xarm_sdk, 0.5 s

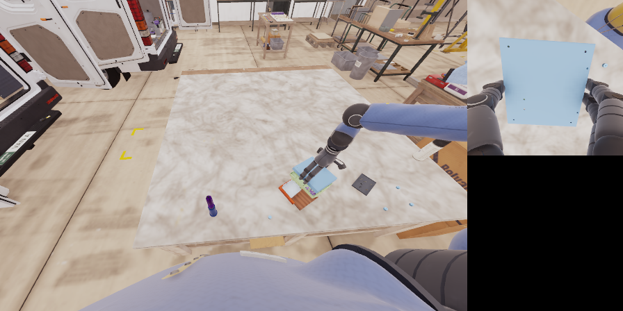R 548 -474 238, 0 1 -100, -45 89 0, 144, tips 0 -85 177, 15 82 178, -15 82 178. Base. Head -4 51. Camera 131 -15 946, 62 -4 -78, -7 -100 -1
arm.set_servo_cartesian([548.3, -473.5, 238.2, 179.8, 0.3, -153.1])
arm.set_gripper_position(803)
arm.move_thumb(0.0, -84.5, 177.3)
arm.move_index(15.2, 81.9, 178.4)
arm.move_middle(-15.2, 82.0, 178.4)
base.move(0.0, 0.0, 0.0)
head.move(-3.8, 51.3)

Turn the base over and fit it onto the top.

arm.set_servo_cartesian([547.1, -473.9, 226.1, 179.9, 0.4, -152.9])
arm.set_gripper_position(721)
arm.move_thumb(0.0, -50.4, 182.3)
arm.move_index(15.2, 52.4, 183.3)
arm.move_middle(-15.2, 54.7, 182.4)
base.move(0.0, -0.1, 0.0)
